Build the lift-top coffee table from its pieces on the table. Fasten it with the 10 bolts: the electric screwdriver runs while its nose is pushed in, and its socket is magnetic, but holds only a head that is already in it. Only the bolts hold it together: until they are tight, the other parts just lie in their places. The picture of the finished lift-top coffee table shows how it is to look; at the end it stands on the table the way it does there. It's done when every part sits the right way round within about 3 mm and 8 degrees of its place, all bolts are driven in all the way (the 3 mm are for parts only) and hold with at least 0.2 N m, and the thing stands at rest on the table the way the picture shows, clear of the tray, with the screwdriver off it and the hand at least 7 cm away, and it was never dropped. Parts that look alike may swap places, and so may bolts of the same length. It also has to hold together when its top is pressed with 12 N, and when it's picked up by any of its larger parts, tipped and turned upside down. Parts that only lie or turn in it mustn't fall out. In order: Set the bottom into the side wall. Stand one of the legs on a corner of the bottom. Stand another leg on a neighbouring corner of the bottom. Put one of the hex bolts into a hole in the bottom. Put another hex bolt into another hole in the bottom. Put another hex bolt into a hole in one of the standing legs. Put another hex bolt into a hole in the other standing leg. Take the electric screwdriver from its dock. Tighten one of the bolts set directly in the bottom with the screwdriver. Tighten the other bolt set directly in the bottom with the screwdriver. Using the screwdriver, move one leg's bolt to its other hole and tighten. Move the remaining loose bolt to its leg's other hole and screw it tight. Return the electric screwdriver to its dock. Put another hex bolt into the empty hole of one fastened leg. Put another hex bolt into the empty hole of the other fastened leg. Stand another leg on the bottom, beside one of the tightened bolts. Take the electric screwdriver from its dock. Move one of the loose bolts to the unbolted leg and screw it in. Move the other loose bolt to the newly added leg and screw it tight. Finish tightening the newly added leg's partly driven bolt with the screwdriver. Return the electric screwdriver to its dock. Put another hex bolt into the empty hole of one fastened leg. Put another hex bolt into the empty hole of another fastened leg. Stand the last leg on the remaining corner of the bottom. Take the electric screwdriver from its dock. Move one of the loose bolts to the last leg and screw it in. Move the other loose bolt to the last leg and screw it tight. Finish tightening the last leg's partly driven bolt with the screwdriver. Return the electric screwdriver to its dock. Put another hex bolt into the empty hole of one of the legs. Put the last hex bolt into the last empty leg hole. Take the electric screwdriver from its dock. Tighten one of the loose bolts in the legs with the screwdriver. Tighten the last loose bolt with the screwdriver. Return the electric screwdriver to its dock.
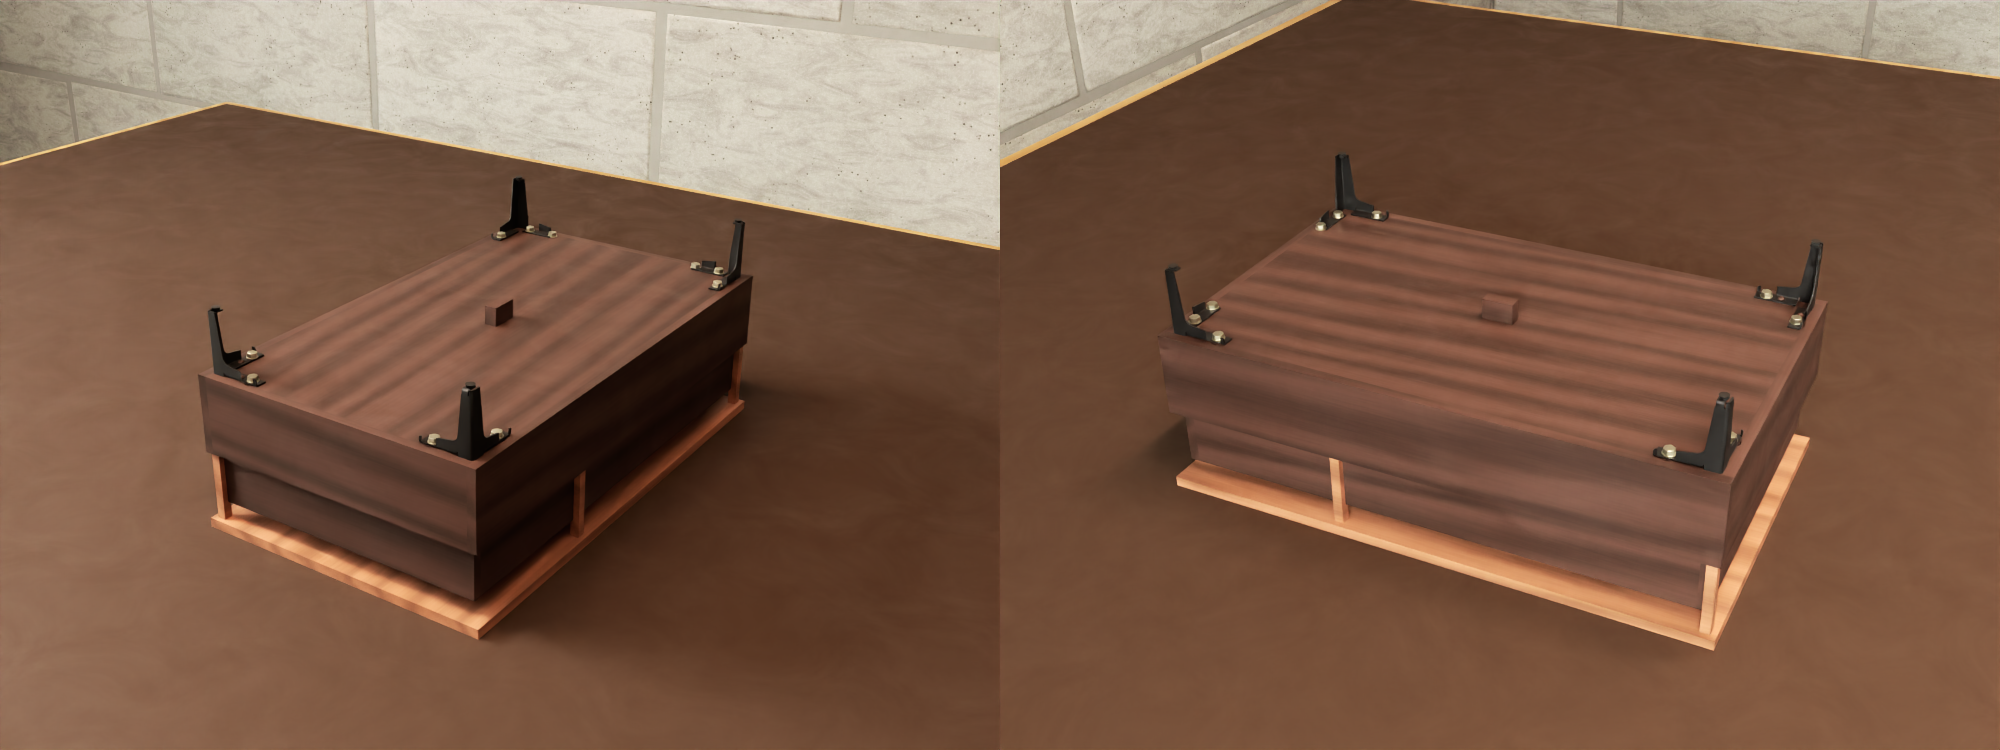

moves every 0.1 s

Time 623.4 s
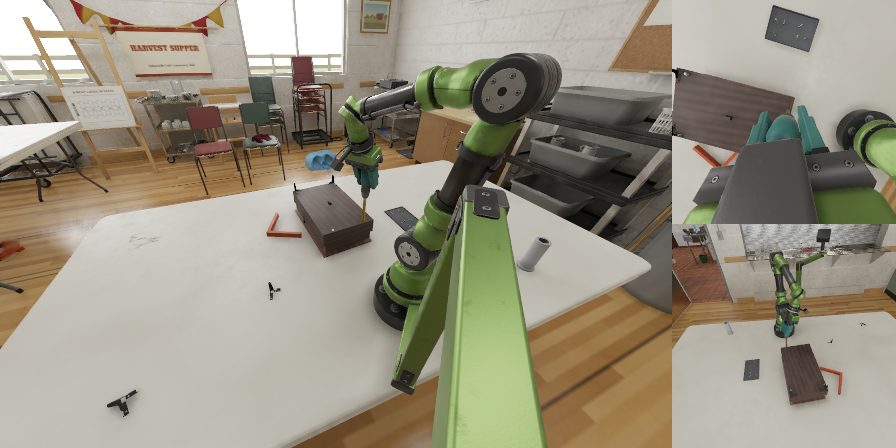C537 R529582409525593528577499436039e560510333

hold
R500502500
R501500499
R500499499500499500500
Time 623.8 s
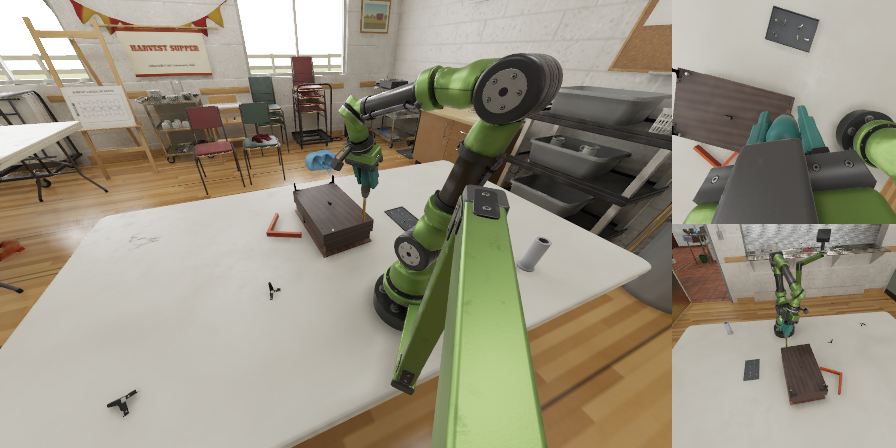C537 R529582409524593529577499437039e560510333

R500499500500496500500
R500499500500495500500
R500498500
R500497500500501500500
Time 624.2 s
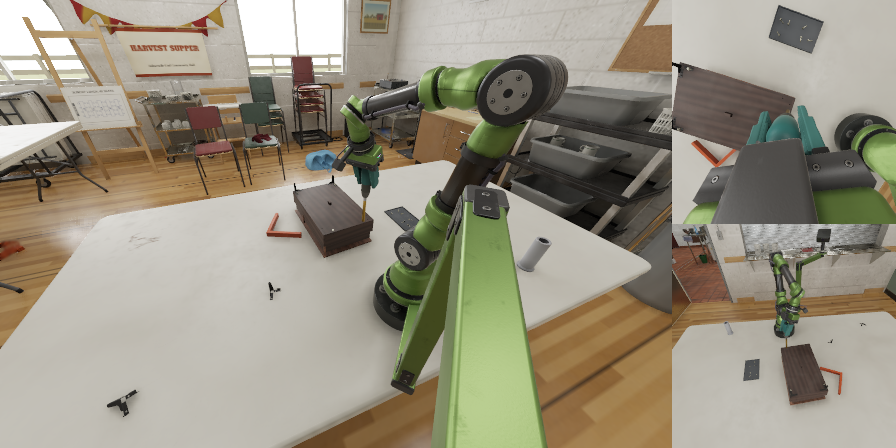C537 R529582409523593530580500440039e561511332

hold
R500497500
R500497500
R499497500
